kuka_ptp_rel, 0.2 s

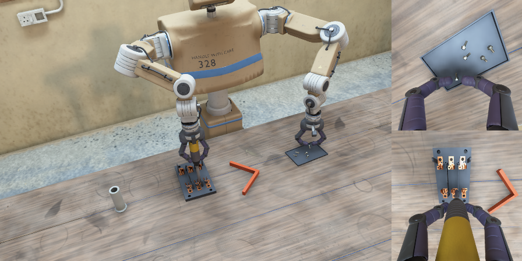R joints 114 24 -126 97 -62 17 76, 422 -236 153, 0 0 -100, 8 100 1, 26, tips 0 -22 146, 0 21 146. L joints 94 28 -127 91 -54 1 -141, 401 268 19, 0 0 -100, -40 -92 0, 14, tips 0 16 130, 0 -15 130. Torso joints 494. Base. Camera 1372 -416 1025, -78 16 -61, 29 95 -12

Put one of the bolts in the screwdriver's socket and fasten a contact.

R: PTP_REL {A1 -0.30, A2 0.16, A3 0.00, A4 0.10, A5 0.27, A6 -0.43, A7 0.01}
R: GRIP(10.9)
L: GRIP(14.3)
